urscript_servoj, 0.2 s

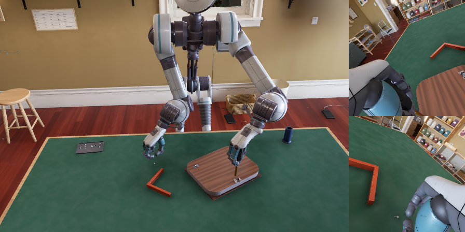R joints 26 -17 5 119 -46 -89 39, 598 -250 792, 3 -1 -100, 51 -86 2, 0, tips 24 44 133, 27 73 135, 8 55 92. L joints 67 28 -30 91 58 -81 -17, 801 138 935, -2 -2 -100, -65 76 0, 22, tips 22 -36 153, 34 -78 154, 8 -79 154. Torso joints 475. Base. Camera 1793 -144 1795, -85 0 -53, 2 100 -3
servoj([0.4624, -0.3046, 0.0849, 2.0760, -0.8027, -1.5593, 0.6835]) # right
rq_move(255) # right
set_thumb([0.024, 0.044, 0.133]) # right
set_index([0.027, 0.073, 0.135]) # right
set_middle([0.008, 0.055, 0.092]) # right
servoj([1.1635, 0.4973, -0.5225, 1.5896, 1.0206, -1.4090, -0.2987]) # left
rq_move(207) # left
set_thumb([0.022, -0.036, 0.153]) # left
set_index([0.034, -0.078, 0.154]) # left
set_middle([0.008, -0.079, 0.154]) # left
set_torso([0.475])
set_base([0.000, 0.000, 0.0000])

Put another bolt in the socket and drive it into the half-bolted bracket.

servoj([0.4584, -0.3055, 0.0968, 2.0784, -0.7747, -1.5388, 0.6950]) # right
rq_move(249) # right
set_thumb([0.024, 0.042, 0.133]) # right
set_index([0.027, 0.075, 0.135]) # right
servoj([1.1642, 0.4977, -0.5224, 1.5913, 1.0206, -1.4103, -0.2973]) # left
rq_move(238) # left
set_thumb([0.023, -0.063, 0.144]) # left
set_index([0.032, -0.067, 0.150]) # left
set_middle([0.008, -0.066, 0.149]) # left
set_base([0.000, 0.000, 0.0002])
